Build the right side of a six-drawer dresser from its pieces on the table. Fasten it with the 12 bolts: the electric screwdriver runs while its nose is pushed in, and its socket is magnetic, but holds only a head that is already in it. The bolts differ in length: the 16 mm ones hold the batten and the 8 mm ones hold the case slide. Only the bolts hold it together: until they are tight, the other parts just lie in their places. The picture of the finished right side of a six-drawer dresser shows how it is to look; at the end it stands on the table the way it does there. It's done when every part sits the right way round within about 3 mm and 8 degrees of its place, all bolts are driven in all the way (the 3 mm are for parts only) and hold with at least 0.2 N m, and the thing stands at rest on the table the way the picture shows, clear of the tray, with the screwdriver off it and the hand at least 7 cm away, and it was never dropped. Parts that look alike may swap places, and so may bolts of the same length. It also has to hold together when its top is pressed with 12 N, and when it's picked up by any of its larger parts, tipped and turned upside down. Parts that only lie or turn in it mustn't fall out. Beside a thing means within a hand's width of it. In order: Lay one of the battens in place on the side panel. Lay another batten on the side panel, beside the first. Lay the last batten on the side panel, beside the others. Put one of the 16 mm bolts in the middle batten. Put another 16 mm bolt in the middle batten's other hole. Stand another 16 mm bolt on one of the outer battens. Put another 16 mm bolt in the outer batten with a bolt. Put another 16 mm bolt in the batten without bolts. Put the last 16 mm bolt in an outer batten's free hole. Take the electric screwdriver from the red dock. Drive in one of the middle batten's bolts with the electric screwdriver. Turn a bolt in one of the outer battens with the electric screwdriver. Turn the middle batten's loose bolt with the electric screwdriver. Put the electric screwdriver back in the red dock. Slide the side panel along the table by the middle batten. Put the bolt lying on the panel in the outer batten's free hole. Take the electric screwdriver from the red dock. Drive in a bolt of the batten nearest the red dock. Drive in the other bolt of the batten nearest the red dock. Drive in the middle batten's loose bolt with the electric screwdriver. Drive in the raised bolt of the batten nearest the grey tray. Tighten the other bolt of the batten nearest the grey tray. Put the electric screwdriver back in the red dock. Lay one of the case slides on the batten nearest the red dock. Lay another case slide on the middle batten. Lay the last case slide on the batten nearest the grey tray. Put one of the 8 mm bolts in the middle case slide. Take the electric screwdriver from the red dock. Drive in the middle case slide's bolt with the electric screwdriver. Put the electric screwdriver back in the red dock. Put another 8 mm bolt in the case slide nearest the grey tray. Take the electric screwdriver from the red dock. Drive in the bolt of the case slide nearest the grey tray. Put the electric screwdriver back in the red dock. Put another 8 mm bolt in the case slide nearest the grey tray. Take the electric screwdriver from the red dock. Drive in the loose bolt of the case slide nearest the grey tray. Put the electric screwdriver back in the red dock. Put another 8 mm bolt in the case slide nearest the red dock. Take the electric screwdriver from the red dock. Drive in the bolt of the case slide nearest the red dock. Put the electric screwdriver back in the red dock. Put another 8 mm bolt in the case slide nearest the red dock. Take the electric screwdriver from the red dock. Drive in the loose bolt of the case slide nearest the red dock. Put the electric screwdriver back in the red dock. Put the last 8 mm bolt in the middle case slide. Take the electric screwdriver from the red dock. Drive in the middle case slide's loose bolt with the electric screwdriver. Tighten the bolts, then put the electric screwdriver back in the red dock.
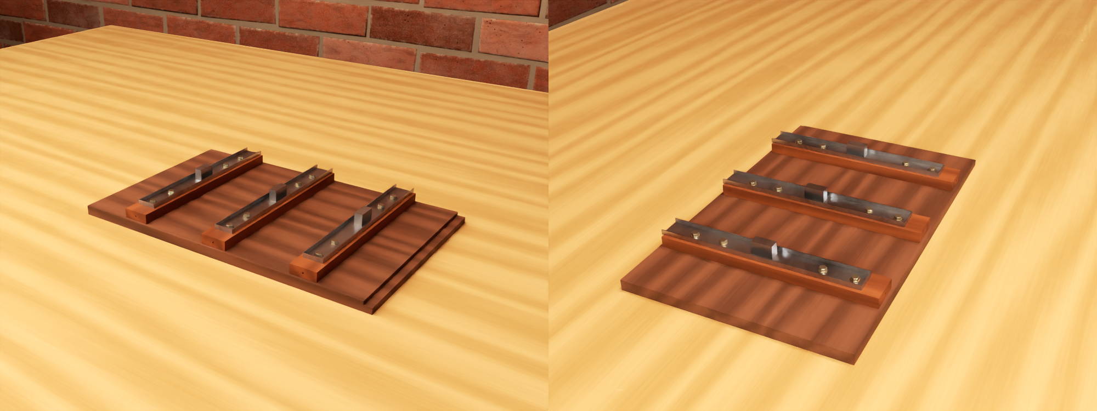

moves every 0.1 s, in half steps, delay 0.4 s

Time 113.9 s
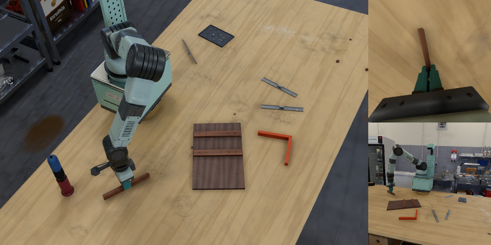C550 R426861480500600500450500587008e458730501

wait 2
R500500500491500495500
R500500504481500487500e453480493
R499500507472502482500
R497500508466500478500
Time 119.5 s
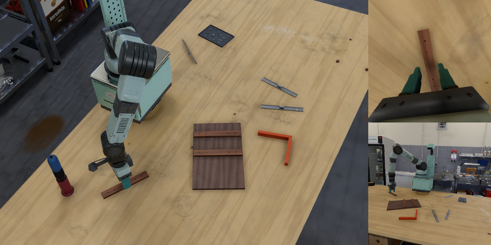C550 R424859483500600500451501587043e453727501

hold
hold
R500500500
R500500500500500500495
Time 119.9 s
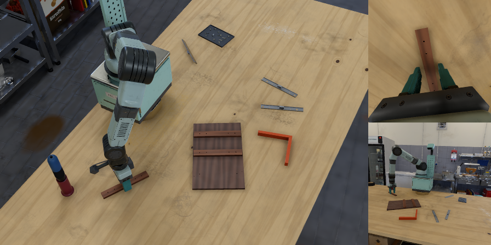C550 R424864484500600500451500587043e452730499

hold
R500500500500500500495
R500500500500500500495
hold
R500500500500500500495
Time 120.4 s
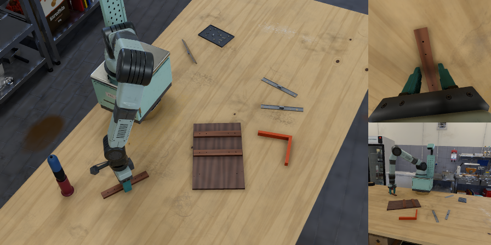C550 R424865484500600500451500587043e451731498

R500500500500500500495
hold
R500500500500500500495
R500500500500500500495
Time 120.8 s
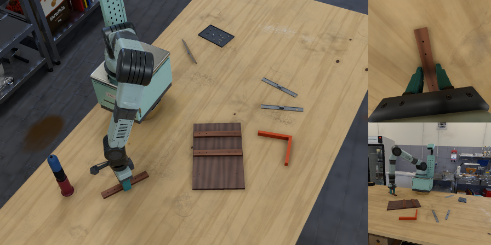C550 R424865484500600500451500587033e451731498

hold
hold
R500500500500500500495
hold
R500500500500500500495
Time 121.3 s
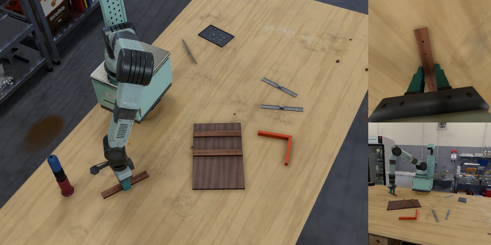C550 R424865484500600500451500587028e451731498

R500500500500500500504
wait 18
R500496500
R500480500
R502460499500498500500
R513448494500488500500
R526446490502474499500
R550452484502452499500
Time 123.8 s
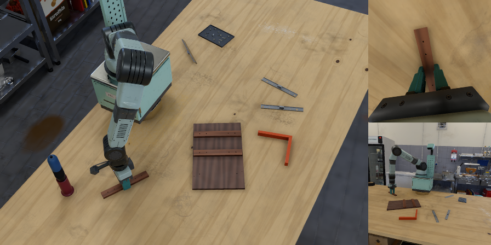C550 R424864484500600500451500587025e451731498

R570456481500434500500
R582464482500426500500
R586470485500424500500
R587476489500422500500
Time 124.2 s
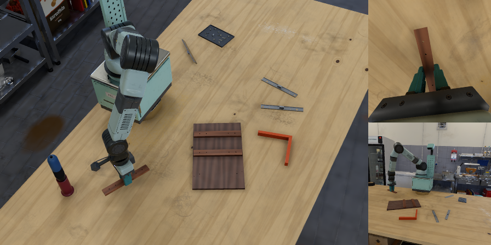C550 R427854483500600500440500580025e455723504

R587482493500422500500
R589486497499424498500
R590490500499424498500
R592492504500422500500
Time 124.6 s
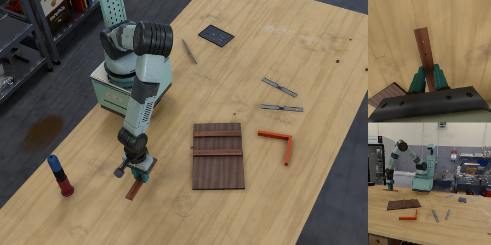C550 R444847479500600500408500538025e465718512

R591498511500424500500
R593502515500422500500
R592506519500422500500
R592510524502422499500
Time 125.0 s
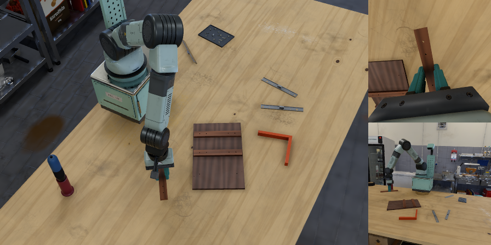C550 R462844478500600500401500484025e472716519

R591514526501424497500
R589520532499424498500e525516511
R588524534500426500500
R582528535500432500500
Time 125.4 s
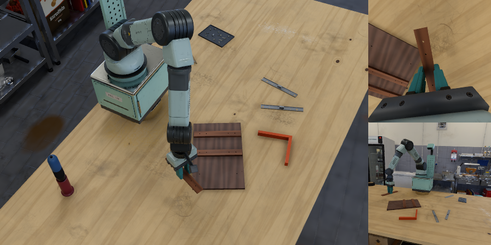C550 R481845481499600500425499433025e479717524

R568530533500442500500
R548536524499458498500
R533540514499472498500
R514536507
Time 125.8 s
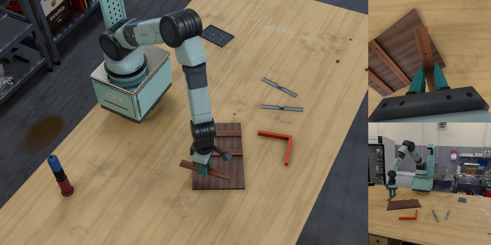C550 R500849487500600500470500405025e485720527

R505530502500496500500
R500516500
hold
hold
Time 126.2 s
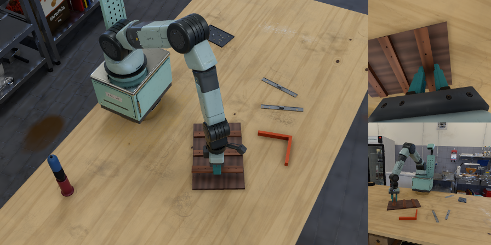C550 R509857492500600500497500400025e490726528

hold
hold
hold
hold
hold
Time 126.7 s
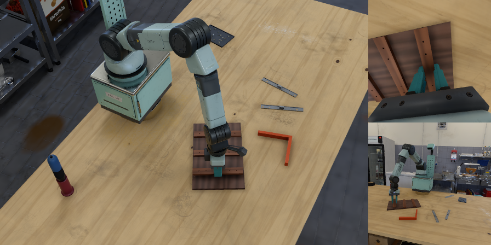C550 R509859492500600500497500400025e491729527

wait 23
R500502500
R503510501
R503514501
R503514501
R502510499
R500510500
R500508500
hold
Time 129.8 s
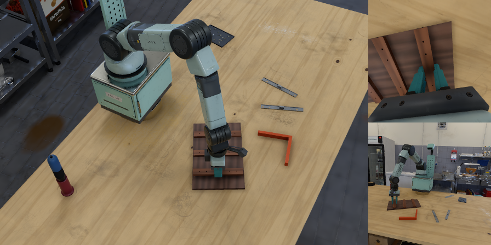C550 R509861492500600500497500400025e491731526

hold
hold
hold
hold
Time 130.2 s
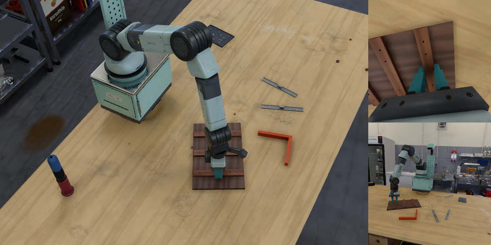C550 R510863492500600500498500400025e492732526

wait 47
R500502500
R500500500500500500516
hold
hold
R500498500
hold
R500482500
R501464502500498500495
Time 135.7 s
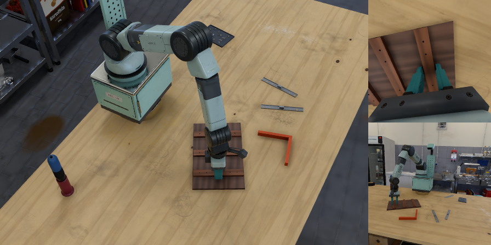C550 R510863492500600500498500400039e492732526

R506452517500496500500
R509456540500494500495
R515460566501492502495e501456546
R518466587501488502495
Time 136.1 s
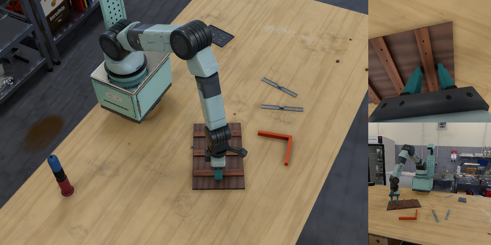C550 R510860492500600500498500400041e492731526

R520472601500486500495
R521474609500486500495
R519478608500486500495
R518482606500486500495
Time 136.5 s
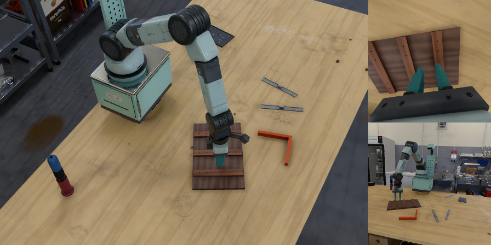C550 R512851501500600500502500400028e491722533

R517486609501486502495
R514486608501488502495
R512486609502486499494
R510488610502486499500
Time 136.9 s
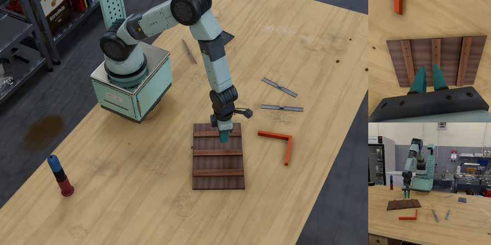C550 R516846523500600500513500401018e493715547

R509490612500486500500
R509492610500486500500
R508492609500486500500
R505492612500486500500
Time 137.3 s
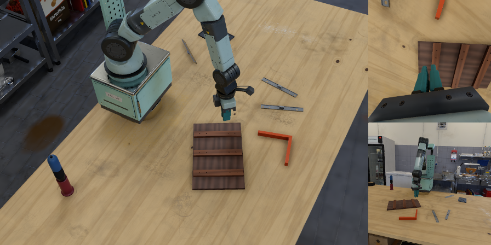C550 R520843546500600500523500403009e494710563

R501496614500486500500
R500498615501486502500e488500569
R500500610501486502500
R500500610502486499500
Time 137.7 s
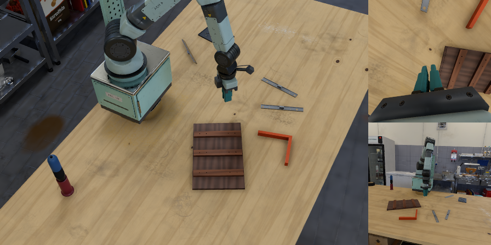C550 R522842568500600500532500405009e493708579

R497502609502488499500
R494502613500488500500
R492504612500486500500
R489506611500486500500
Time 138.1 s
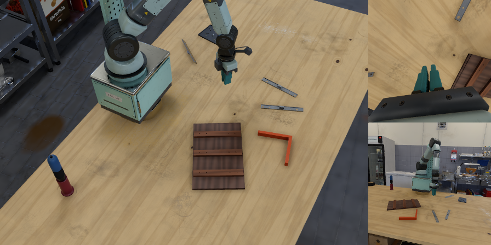C550 R522841591500600500541500409009e491708595

R488510609500486500500
R488510609502486499500
R484512610502486499500
R484514609500486500500e466528570
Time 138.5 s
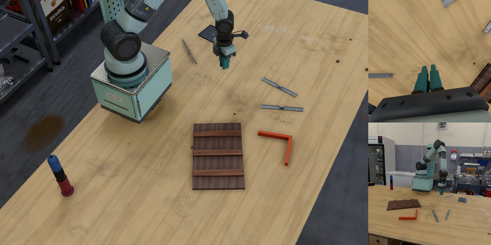C550 R521842614500600500550500413009e486710611

R480516610500486500500
R482516605502488499500
R478520607502486499500e458540567
R476522606500486500500
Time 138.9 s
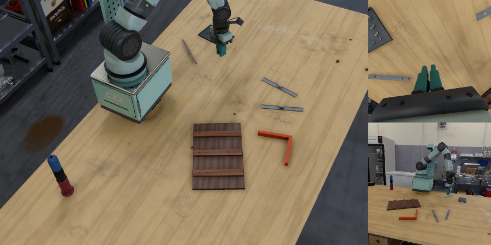C550 R518844637500600500558500419009e481714625

R475524599500486500500
R477524590500488500500e467546548
R479524575500490500500e465544544
R484520562502492499500
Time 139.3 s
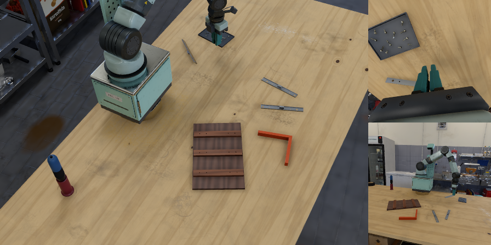C550 R514848659500600500566500425009e473721639

R489514544502494499500
R493510532
R495506518500498500500
hold
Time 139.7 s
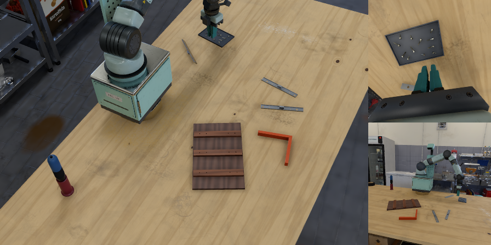C550 R510853676500600499572500430009e465731650

hold
hold
hold
hold
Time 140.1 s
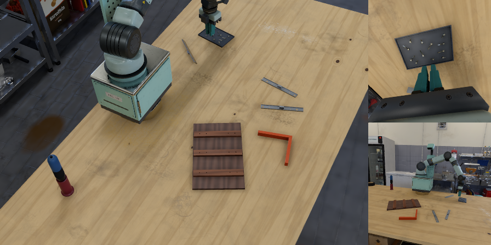C550 R509855682500600500573500432009e463735653

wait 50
R501500502500494500500
R502498504500478500500
R502498505502458499500
R504496509502438499500
R504496509503426501500
R505496511503420501500
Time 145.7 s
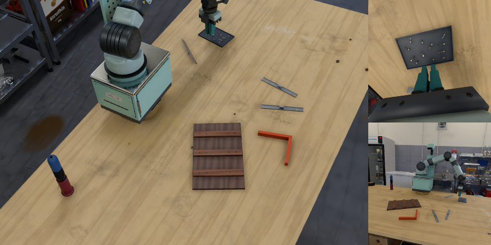C550 R509855682500600500574500433009e463735653

R505498511503418501500
R503500512503420501500
R503500512503418501500
R505500511503418501500
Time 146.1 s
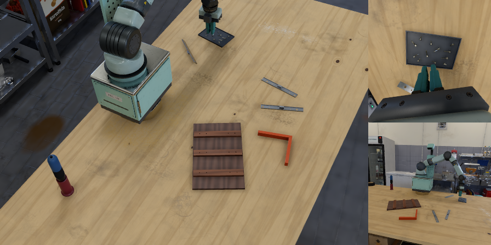C550 R509854684500600501594500467009e467734651

R505500511503420501500
R505502511503420501500
R503502512502418504500
R503500512502418504500
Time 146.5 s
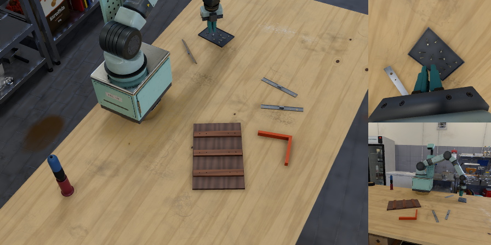C550 R511854686498600502597501525009e473734647

R505500511502418504500
R505502511501418502500
R505502511501418502500
R503502512501418502500
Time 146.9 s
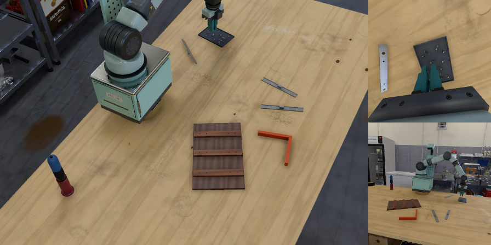C550 R512854689496600502567501574009e479736644

R502504510499420503500
R503504512499420503500
R503504512499420503500
R505504511499418503500
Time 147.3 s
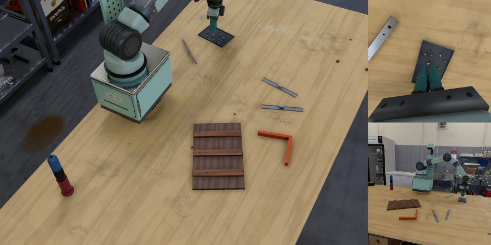C550 R513854691494600500515501599009e484739642

R503504512498420501500
R503504512498426501500
R502506510498432501500
R503508507498444501500
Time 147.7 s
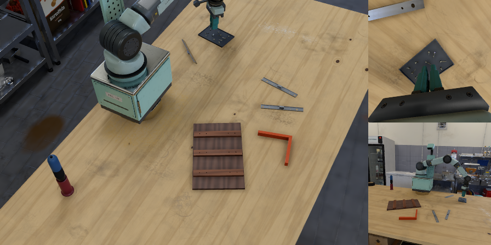C550 R513855694493600495459501591009e487744641

R502510505498458501500
R500516504498474501500
R501520502
R501512502
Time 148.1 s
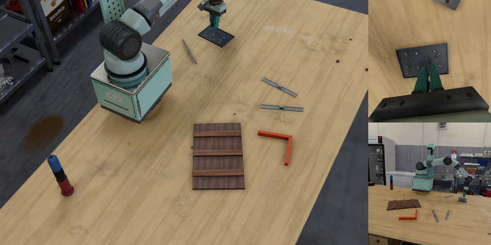C550 R514856696496600491418502557009e488748642

R500504500502500499500
hold
hold
hold
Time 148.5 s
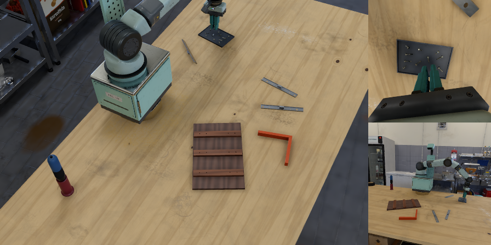C550 R514859697497599489408502539009e488752643

hold
hold
hold
hold
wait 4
